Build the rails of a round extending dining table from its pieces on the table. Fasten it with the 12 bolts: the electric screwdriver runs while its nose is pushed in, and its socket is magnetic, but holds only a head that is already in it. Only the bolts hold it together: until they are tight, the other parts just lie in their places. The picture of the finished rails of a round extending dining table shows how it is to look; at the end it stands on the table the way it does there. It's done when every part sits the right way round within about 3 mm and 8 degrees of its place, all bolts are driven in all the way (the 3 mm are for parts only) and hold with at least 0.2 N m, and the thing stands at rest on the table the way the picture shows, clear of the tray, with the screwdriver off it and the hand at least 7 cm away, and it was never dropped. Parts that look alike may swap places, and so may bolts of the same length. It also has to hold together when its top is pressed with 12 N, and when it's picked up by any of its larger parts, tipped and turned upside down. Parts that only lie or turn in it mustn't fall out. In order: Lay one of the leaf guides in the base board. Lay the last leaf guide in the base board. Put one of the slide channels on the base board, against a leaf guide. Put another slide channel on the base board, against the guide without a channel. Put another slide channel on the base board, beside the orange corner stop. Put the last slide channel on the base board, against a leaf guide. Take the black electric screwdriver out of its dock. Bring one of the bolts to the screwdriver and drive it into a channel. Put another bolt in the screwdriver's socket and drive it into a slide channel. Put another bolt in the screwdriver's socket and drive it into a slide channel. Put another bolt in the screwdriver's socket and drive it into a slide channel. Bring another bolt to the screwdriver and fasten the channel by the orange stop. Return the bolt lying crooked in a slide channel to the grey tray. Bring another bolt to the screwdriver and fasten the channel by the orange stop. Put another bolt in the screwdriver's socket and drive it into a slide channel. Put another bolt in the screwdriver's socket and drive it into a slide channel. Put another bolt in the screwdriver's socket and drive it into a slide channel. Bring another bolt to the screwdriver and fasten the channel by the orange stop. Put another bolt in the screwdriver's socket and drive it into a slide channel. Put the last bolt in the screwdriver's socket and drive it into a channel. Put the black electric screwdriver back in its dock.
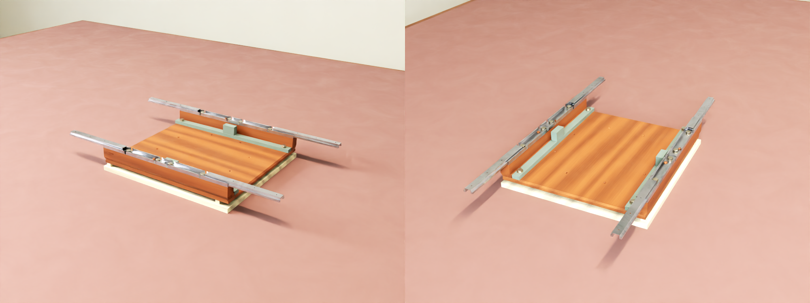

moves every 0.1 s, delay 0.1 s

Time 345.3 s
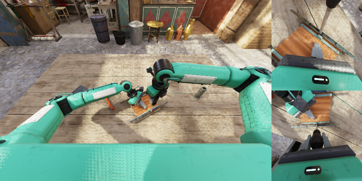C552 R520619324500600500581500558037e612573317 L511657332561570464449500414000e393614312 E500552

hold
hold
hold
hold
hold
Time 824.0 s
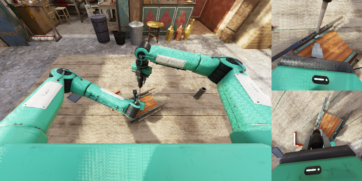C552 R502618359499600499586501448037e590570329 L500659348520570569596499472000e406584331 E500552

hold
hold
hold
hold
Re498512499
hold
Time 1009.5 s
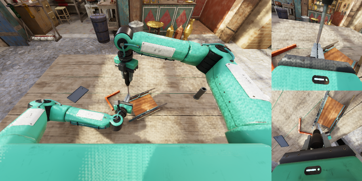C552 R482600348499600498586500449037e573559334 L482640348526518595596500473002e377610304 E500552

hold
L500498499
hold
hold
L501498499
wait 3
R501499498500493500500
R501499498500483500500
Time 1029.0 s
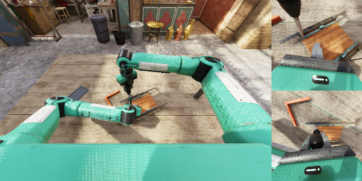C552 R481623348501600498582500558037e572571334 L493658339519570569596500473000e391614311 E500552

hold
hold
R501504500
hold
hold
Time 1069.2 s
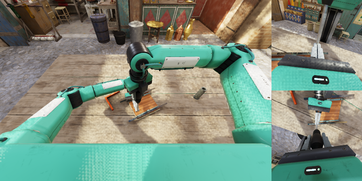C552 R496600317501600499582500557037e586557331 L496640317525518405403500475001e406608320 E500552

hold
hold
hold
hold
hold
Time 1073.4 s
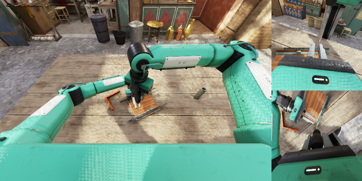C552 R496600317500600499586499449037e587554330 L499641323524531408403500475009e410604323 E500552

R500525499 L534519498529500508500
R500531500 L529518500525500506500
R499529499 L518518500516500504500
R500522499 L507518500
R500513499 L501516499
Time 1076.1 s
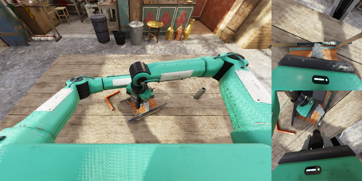C552 R496618318499600499586500449037e588565330 L514654324518570431403500475000e420597329 E500552

hold
hold
hold
hold
hold
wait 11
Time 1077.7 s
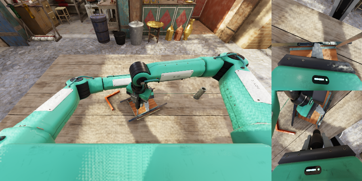C552 R496618318499600499586500449037e588565330 L514654324518570431403500475000e420597329 E500552

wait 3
R500499499
R500503498
R500505498
R500501498
R499498499
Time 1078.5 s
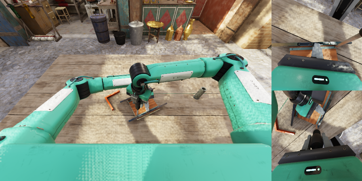C552 R496619317499600499586500449037e588566330 L514654324518570431403500475000e420597329 E500552

R499499499
R499500499
R500500499
hold
R501500499
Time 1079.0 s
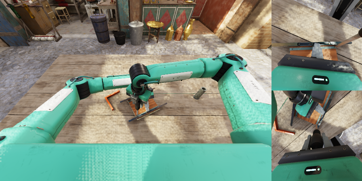C552 R496619317499600499586500449037e588566330 L514654324518570431403500475000e420597329 E500552

R501500500
hold
R500500501
R499500501
hold
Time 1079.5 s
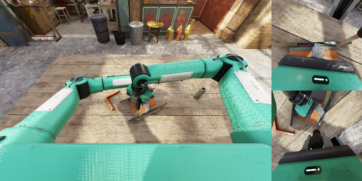C552 R496620317499600498586500449037e589567330 L514654324518570431403500475000e420597329 E500552

R498501500
R498500498
R499500498500500500500
R500499497
hold
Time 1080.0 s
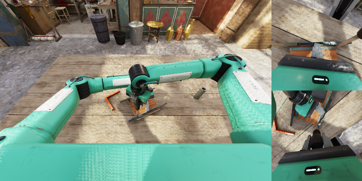C552 R496620317500600498586500449037e588567330 L514654324518570431403500475000e420597329 E500552

R501500498
R502500500
hold
R500500500
hold
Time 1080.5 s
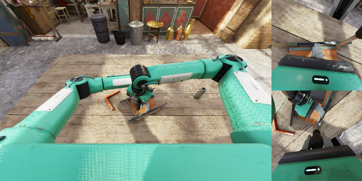C552 R496621317499600498586500449037e589567330 L514654324518570431403500475000e420597329 E500552

hold
hold
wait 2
Re498530496
hold
R500500499 L499505498501500501500
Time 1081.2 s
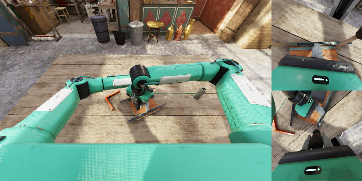C552 R496621317499600498586500449037e589572329 L514654324518570431403500475000e420597329 E500552

hold
hold
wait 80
L499504498
L499499498
L496495499500500500500
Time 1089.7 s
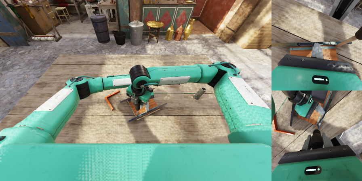C552 R496621317499600498586500449037e588575329 L514654324518570431403500475000e420597329 E500552

L487494500
L478495503
L471497505
L468499506
L469503505
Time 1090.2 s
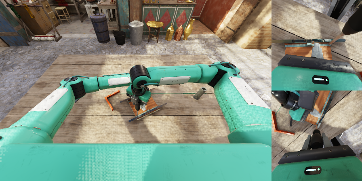C552 R496621317499600498586500449037e588575328 L506653325518570431403500475000e412596328 E500552

L474507504
L485511502
L495514500e501503499
L500513499
L500509500
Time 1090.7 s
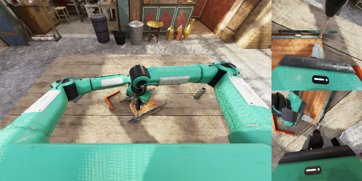C552 R496621317499600498586500449037e588575328 L496658328518570431403500475000e405597326 E500552

L500505499501500500500
hold
hold
hold
hold
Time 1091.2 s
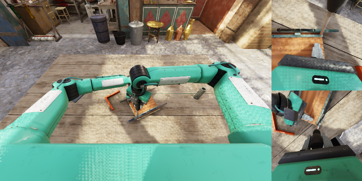C552 R496621317499600498586500449037e588575329 L496658328518570431403500475000e405597326 E500552

R500500499
R499504499
R499504499
hold
R500502500
hold
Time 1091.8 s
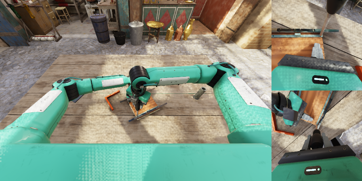C552 R496622317500600499586500449037e588576329 L496658328518570431403500475000e405597326 E500552

R500503499
hold
hold
R500502499
hold
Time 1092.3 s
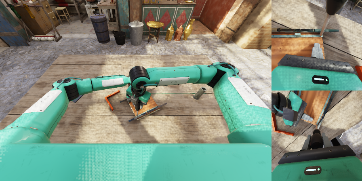C552 R496622317500600499586500449037e588576329 L496658328518570431403500475000e405597326 E500552

R500503499
hold
hold
hold
R500503499
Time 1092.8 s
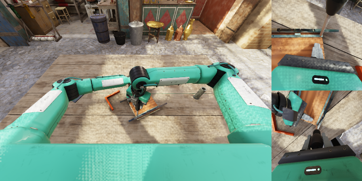C552 R496623317499600499586500449037e588576329 L496658328518570431403500475000e405597326 E500552

hold
hold
hold
hold
R500503499
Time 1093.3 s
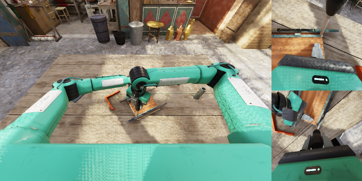C552 R496623317499600499586500449037e588576329 L496658328518570431403500475000e405597326 E500552

hold
hold
hold
R500503499
hold
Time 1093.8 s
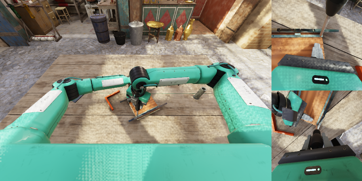C552 R496623317499600499586500449037e588576329 L496658328518570431403500475000e405597326 E500552

hold
hold
R500503499
hold
hold
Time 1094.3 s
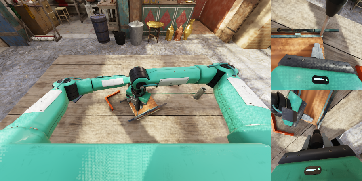C552 R496623317499600499586500449037e588576329 L496658328518570431403500475000e405597326 E500552

R500503499
hold
hold
hold
R500503499
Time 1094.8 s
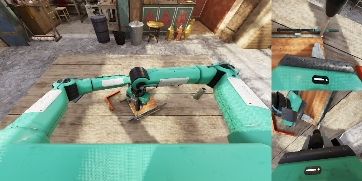C552 R496623317499600499586500449037e588576329 L496658328518570431403500475000e405597326 E500552

hold
hold
R500503499
hold
hold
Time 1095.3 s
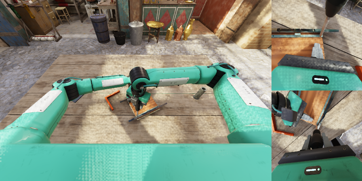C552 R496624317499600499586500449037e588576329 L496658328518570431403500475000e405597326 E500552

hold
R500503499
hold
hold
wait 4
Re497544490
